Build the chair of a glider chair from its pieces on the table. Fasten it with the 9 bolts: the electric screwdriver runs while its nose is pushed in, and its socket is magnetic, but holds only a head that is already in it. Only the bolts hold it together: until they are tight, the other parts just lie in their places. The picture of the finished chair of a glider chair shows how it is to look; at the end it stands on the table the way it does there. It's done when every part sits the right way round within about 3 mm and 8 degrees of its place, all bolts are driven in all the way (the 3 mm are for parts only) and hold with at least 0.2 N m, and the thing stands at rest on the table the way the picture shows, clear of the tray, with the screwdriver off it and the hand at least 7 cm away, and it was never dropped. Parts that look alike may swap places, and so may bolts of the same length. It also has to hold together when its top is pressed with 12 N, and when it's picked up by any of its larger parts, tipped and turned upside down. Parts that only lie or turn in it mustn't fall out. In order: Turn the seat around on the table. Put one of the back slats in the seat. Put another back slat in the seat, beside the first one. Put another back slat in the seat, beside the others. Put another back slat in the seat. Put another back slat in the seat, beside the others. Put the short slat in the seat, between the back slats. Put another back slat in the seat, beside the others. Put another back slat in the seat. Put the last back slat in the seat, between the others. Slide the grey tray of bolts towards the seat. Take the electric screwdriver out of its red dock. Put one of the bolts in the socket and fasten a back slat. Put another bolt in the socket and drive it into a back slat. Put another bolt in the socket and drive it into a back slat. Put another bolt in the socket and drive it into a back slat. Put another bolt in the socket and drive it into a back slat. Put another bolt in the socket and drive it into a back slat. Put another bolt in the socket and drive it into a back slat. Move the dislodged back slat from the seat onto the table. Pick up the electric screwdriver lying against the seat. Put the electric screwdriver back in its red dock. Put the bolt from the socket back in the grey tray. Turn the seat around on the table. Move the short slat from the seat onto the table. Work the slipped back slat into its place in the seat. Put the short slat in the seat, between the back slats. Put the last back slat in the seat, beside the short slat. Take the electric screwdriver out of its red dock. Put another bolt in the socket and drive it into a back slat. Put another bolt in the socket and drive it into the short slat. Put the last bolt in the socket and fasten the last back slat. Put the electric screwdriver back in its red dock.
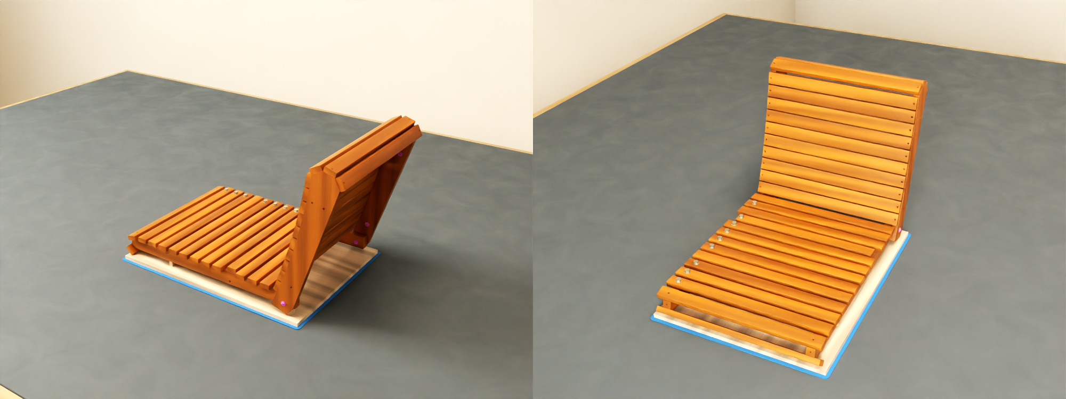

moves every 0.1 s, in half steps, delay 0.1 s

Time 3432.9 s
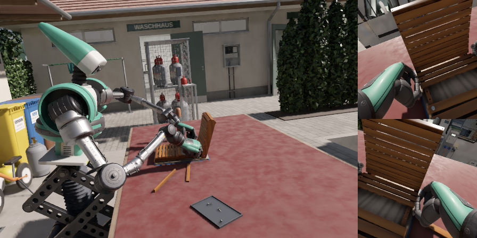C513 R511616530505592538600495501000t518541606i519550607m507545563r490543556l478542551e433595447 L509615581507592463400505494000t517459605i520451607m506455562r490457555l478458551e414544642

L499498504
R499498494 L498498506
R501498491 L499498509
R500496488 L499498509
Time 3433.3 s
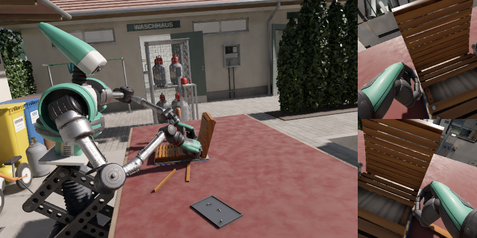C513 R511616530505592538600495501000t518541606i520549607m507545563r490543556l478542551e433595446 L509615582507592463400505494000t517458605i520451607m506455562r490457555l478458551e414544642

L500496507
R499498494
hold
hold
